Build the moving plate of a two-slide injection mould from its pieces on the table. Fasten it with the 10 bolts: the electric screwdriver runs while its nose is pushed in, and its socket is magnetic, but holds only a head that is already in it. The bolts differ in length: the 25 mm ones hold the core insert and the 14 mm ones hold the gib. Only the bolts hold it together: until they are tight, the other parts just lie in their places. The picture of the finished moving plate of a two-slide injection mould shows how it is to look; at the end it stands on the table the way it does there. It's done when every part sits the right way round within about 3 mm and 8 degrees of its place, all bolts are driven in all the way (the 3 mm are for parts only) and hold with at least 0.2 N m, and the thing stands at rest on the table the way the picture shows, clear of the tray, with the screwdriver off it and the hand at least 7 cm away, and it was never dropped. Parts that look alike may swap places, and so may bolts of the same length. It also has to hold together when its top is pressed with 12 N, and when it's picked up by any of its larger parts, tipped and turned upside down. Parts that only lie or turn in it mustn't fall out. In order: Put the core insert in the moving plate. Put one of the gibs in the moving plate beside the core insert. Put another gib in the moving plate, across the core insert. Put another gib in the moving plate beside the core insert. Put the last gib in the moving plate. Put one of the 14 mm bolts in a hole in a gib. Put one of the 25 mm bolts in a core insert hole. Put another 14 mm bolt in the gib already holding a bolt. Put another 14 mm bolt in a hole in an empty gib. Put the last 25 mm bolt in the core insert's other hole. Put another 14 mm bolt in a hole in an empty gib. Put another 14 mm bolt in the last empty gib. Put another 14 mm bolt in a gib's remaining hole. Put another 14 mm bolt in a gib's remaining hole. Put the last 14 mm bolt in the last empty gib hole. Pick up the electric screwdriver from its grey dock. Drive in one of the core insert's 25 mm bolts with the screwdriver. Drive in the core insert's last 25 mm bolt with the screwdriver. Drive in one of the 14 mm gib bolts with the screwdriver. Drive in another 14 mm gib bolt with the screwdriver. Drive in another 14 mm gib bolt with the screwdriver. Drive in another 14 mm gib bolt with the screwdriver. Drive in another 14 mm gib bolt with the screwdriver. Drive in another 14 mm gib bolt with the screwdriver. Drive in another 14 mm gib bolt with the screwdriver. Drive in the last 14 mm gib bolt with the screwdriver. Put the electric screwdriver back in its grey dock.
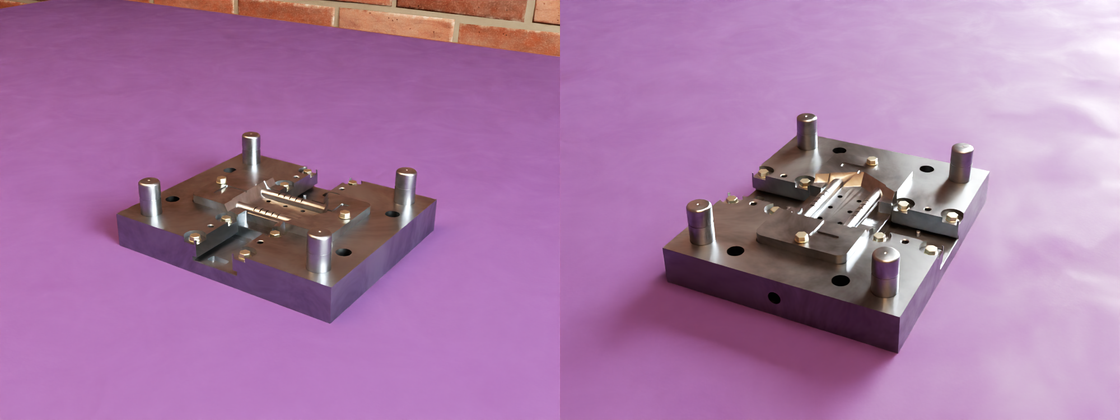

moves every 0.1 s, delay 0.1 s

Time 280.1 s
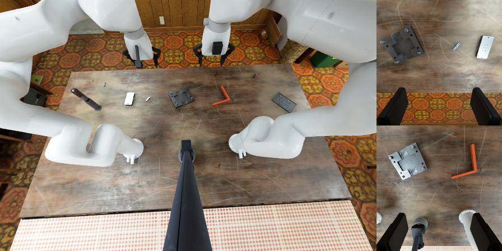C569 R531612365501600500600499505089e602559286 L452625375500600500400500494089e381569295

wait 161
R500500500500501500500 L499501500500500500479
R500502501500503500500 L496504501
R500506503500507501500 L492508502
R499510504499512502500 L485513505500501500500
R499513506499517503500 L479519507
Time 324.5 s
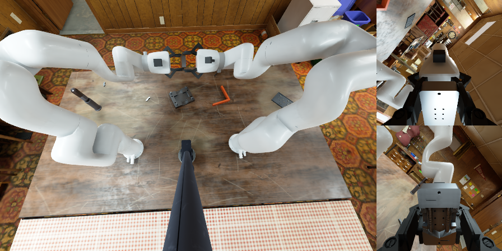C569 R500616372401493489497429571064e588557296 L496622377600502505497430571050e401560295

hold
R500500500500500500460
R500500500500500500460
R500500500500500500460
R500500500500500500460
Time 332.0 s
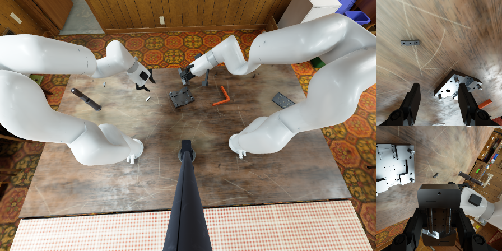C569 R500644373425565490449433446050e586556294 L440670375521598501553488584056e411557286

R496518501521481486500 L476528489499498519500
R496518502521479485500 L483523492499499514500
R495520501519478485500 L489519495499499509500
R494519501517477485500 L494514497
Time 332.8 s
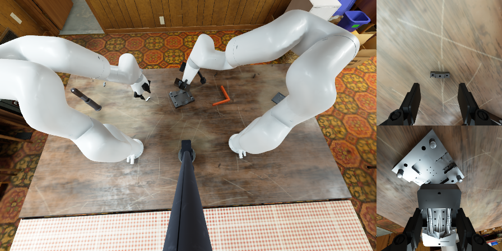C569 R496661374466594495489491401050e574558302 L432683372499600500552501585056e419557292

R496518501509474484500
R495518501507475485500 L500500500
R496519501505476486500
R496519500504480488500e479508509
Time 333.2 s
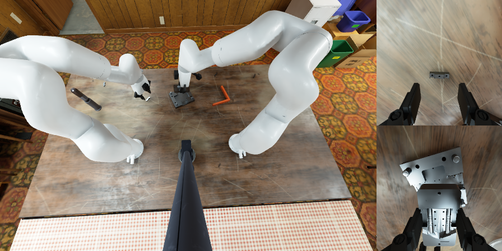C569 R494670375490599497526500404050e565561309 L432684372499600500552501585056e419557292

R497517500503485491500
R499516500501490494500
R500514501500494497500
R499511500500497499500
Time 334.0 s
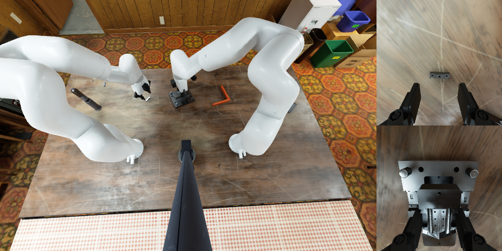C569 R493680374501600499543499410050e558565312 L432684372499600500552501585056e419557292

R500499500
hold
hold
hold
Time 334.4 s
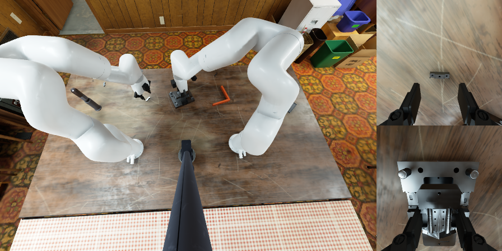C569 R493680374501600499543499410050e558565313 L432684372499600500552501585056e419557292

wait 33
R500499501
R500501501499500499500
R501503500499501498500
R501504500499501498500
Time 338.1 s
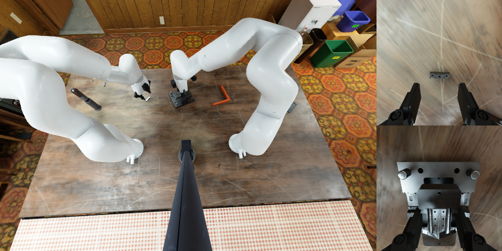C569 R493682375502600498542497409050e557566313 L432684372499600500552501585056e419557292

R501504500499500498500
R501504501498500498500
R501504500498501498500
R501504500498501498500
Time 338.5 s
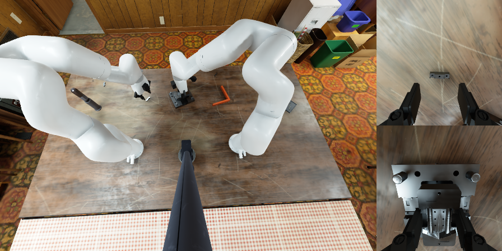C569 R493684375505600495542494409050e555567315 L432684372499600500552501585056e419557292

R501504500
R501504501499500498500
R500503501499501498500
R500503500
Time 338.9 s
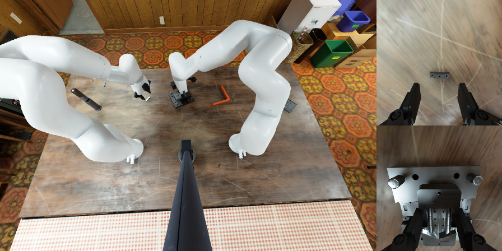C569 R494687375508599493541491409050e553569316 L432684372499600500552501585056e419557292

R500502500
R500501500
R500501500
R498500500
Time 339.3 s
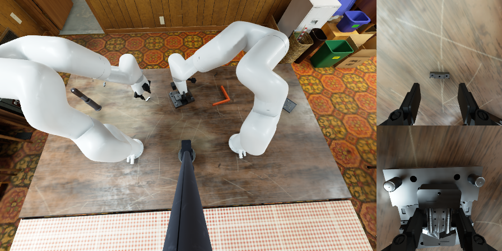C569 R494688375508599493540490409050e552569317 L432684372499600500552501585056e419557292

R497498501
R497498501
R497498501
R497498501
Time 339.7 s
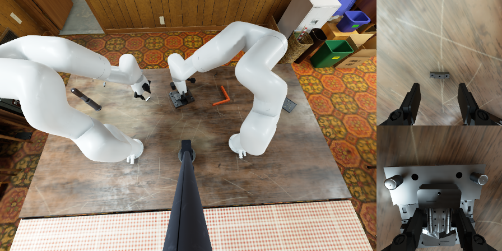C569 R493688375508599493540490409050e552570317 L432684372499600500552501585056e419557292

R497498501500500501500
R497498502499500502500
R497499502499500503500
R497500502499501504500
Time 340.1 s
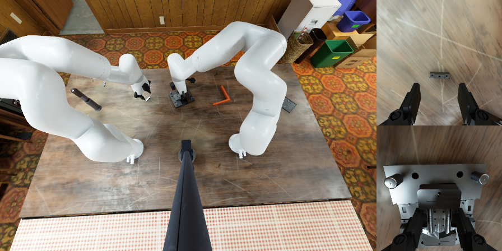C569 R493688375508599492542489410050e552570318 L432684372499600500552501585056e419557292

R498500502499501504500
hold
R498498502501500500500
R498498503
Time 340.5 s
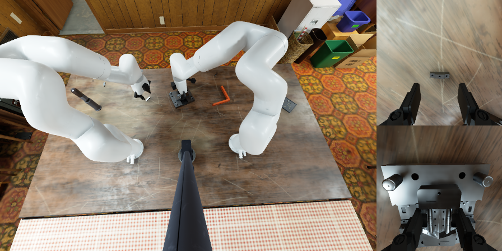C569 R493689375505599490542489410050e552570318 L432684372499600500552501585056e419557292

R498498503501499501500
R498498503503499502500
R499498503504500503500
R499498503504500503500
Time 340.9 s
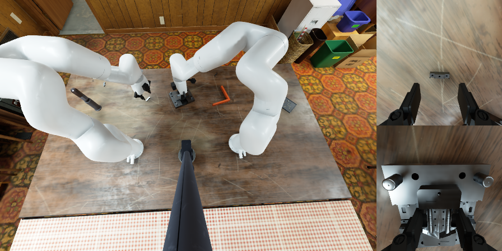C569 R493689375504600493542492410050e553569318 L432684372499600500552501585056e419557292

R499498503504499502500
R499497503504499502500
R500498502504500502500
R500499502
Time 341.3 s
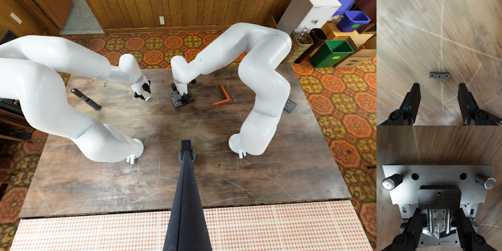C569 R493690375501600498543498410050e554568316 L432684372499600500552501585056e419557292

R500501502
R501502501
R501502500
R501502500
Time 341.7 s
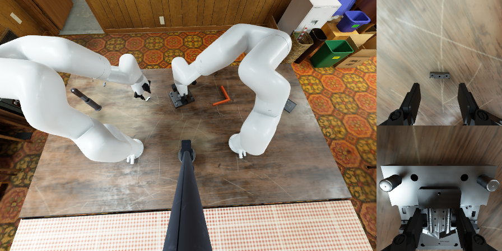C569 R493691375501600499543499410050e553568316 L432684372499600500552501585056e419557292

R501503500
R501502500
R502503500
hold
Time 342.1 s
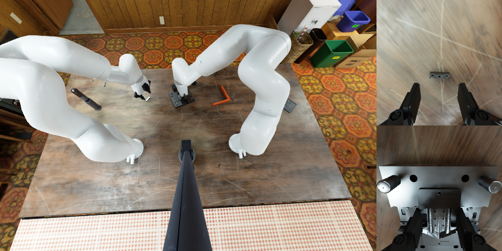C569 R493691375500600500543500410050e553568316 L432684372499600500552501585056e419557292

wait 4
R502503500499500500515
R502503500499500500506
hold
hold
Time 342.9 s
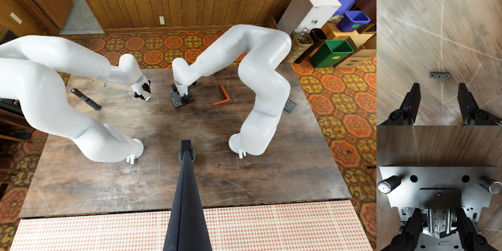C569 R493692375500600499543499410056e553568317 L432684372499600500552501585056e419557292

R500501498
hold
hold
hold
hold
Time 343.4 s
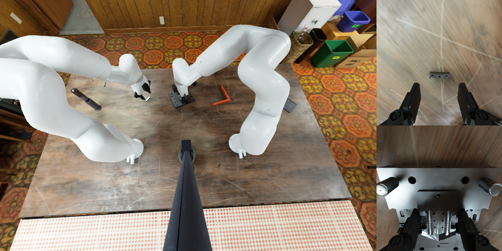C569 R493692375500600499543499410056e553568317 L432684372499600500552501585056e419557292

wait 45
L500500500500498500468
L500500500500495500500
L500501500500491500500
L500502500500486500500
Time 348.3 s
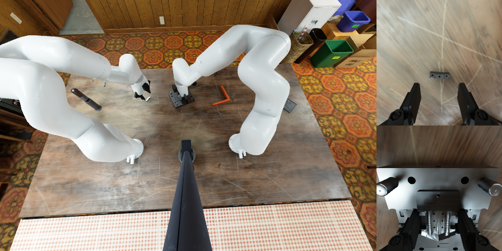C569 R493692375500600499543499410056e553568317 L432684372499600500546501589048e419557292

L500502499500480500500
L500502499500474500500
L500502500500471500500
L500502501500469500500
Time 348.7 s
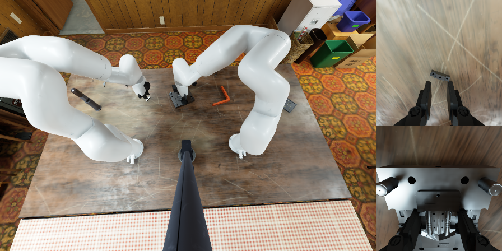C569 R493692375500600499543499410056e553568317 L432685372500600499512501599024e419557293

L500502501500468500500
L500503501500468500500
L500503501500468500500
L500502500500468500500
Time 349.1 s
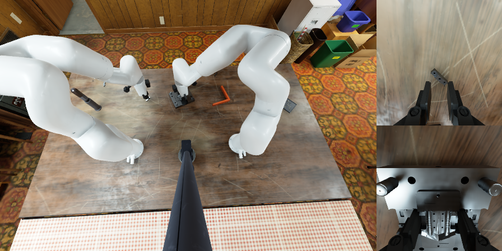C569 R493692375500600499543499410056e553568317 L432686372500600499464501593024e421557294

L500502500500469500500
L500504499500471500500
L500506500500474500500
L500507500500478500500
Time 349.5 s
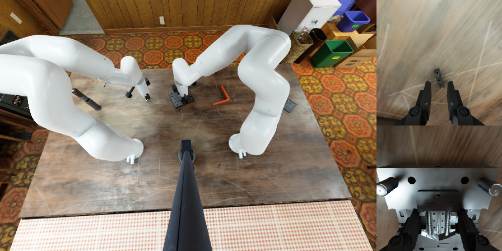C569 R493692375500600499543499410056e553568317 L432688372500600499428501570024e422558295

L500508500500484500500
L499509500500489500500
L499508499500494500500
L500507500
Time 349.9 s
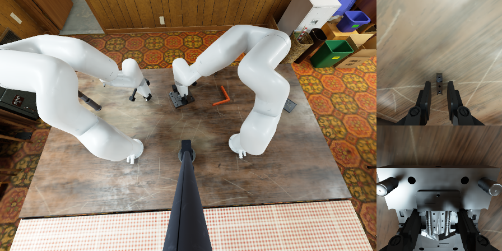C569 R493692375500600499543499410056e553568317 L432691372500600499417501555024e424558298

L500506500
L500503500
L500501500
hold
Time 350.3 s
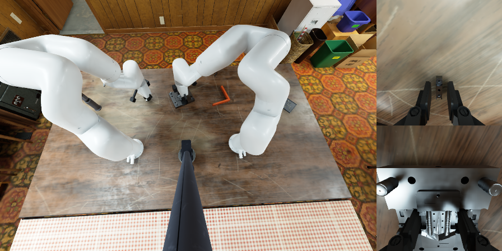C569 R493692375500600499543499410056e553568317 L432693372500600499417501555024e425559299

L500501500
hold
hold
hold
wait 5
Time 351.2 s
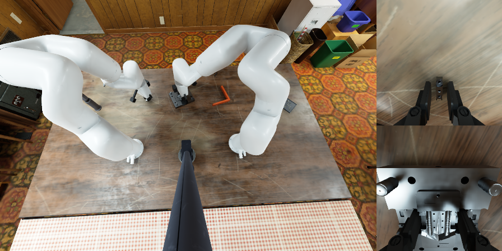C569 R493692375500600499543499410056e553568317 L432693372500600499417501555024e425559300

hold
L500500500500500500476
hold
hold
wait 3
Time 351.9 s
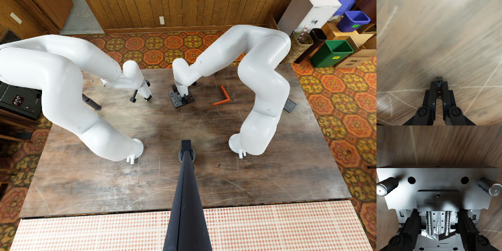C569 R493692375500600499543499410056e553568317 L432693372500600499417501555009e425559300

hold
hold
hold
hold
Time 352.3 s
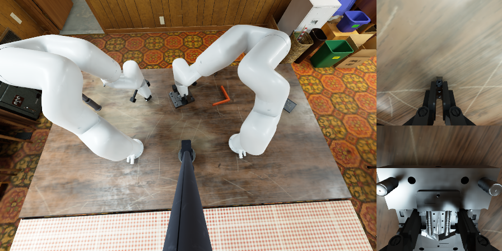C569 R493692375500600499543499410056e553568317 L432693372500600499417501555008e425559300

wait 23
R500498500 L500499500
R500494500 L500495500
R500489501 L500489501
R501483501 L501482501
R503478504500501500500 L503474501500502500500
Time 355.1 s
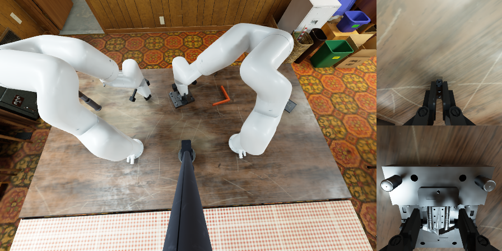C569 R494688375500600499543499410056e555567315 L432689372500600500417500555008e422558296

R506476509500503500500 L507468501500506500500
R512479516500506499500 L511462501500510500500e476498476
R517483523500509500500 L517460501499515500500
R523489531500511500500 L523459502499520500500
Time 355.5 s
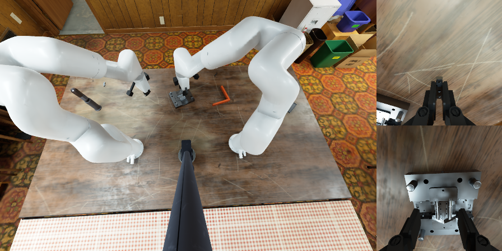C569 R498679381500600499535499406056e559565314 L437673372500600500425500567008e413557285

R528496540500513500500 L529457502499524500500
R528500542499514500500 L531457502499526501500
R532499543499515500500 L533456504500528500500
R534497544500516500500e497508514 L535456504499529500500
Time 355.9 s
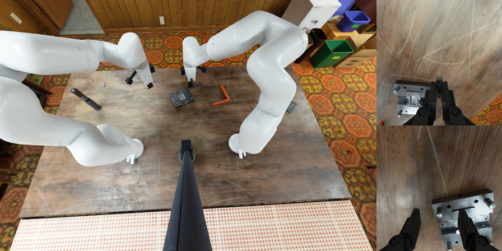C569 R510677399500600499515499401056e560567320 L449655374500600500455500589008e409557281

R535499541500516500500 L534456504499529500500
R537501536500516500500 L535462503499529500500
R541500532501516500500 L533474500499528500500
R545500528501516500500 L534489496499530500500e508499510
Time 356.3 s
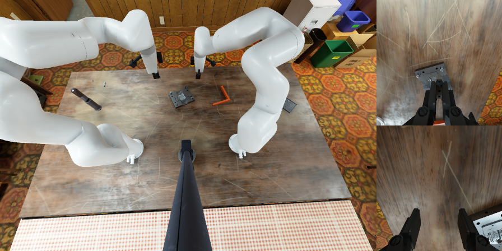C569 R527677415500600499491499400056e560570326 L464640375500600499496501600008e412557283

R545499523500516500500 L531503495500530500500
R548499521500517500500 L530520492500530500500
R546500518500516500500 L530533490501530500500
R541503515500514500500 L529541487501531499500
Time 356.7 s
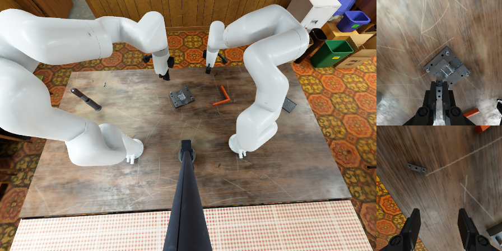C569 R544677424500600499470499405056e563571329 L475644372499600499535501594008e415557287

R535506513500512500500 L528544486500531499500
R527508510500509500500 L526544486500530499500
R516511505500506499500 L523543487501528499500
R508509503 L520541489501525499500
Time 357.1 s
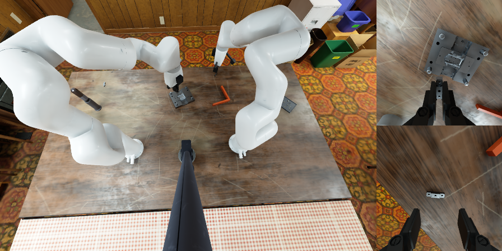C569 R558680429500600499454499411056e566573334 L488665366499600500576501565008e428558292

R504508501501501500500 L517537490501520499500
R502507500 L513531492500515499500
R499505500500500500500 L507524496500509499500
L503517498500504500500
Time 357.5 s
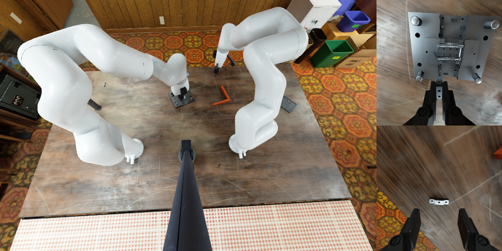C569 R559683429500600499453499412056e565574335 L494678362499600500589501545008e437560295

L501512500
R500500499 L501507501
L500504500
hold
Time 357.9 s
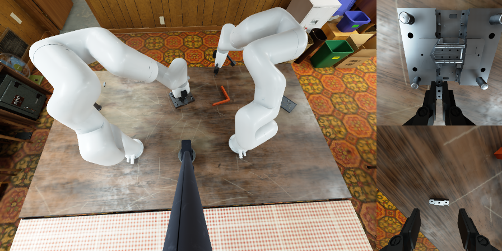C569 R559683429500600499453499412056e565574335 L494682363499600500590501544008e439561296

L500501500
hold
hold
L500500500
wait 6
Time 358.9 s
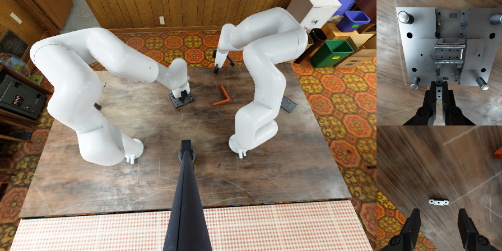C569 R559683429500600499453499412056e565574335 L494682362499600500590501544008e440561297

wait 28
L500503500
L500506500
L501509500
L502511501
L501510500
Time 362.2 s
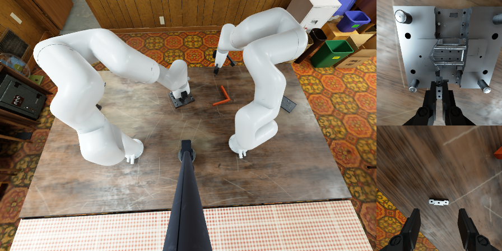C569 R559683429500600499453499412056e565574335 L494685363499600500590501544008e442562298

L500508501
L499505501
L498503500
L497502501
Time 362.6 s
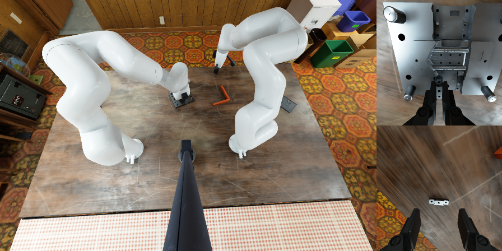C569 R559683429500600499453499412056e565574335 L494688363499600500590501544008e444562299

L496501502
L496501501
L497502500
hold
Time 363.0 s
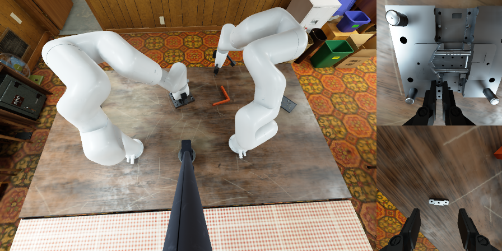C569 R559683429500600499453499412056e565574335 L493688363500600500590500544008e443562299

L497503499
L497503498
L497503497
L497503496499500501500
L498503496
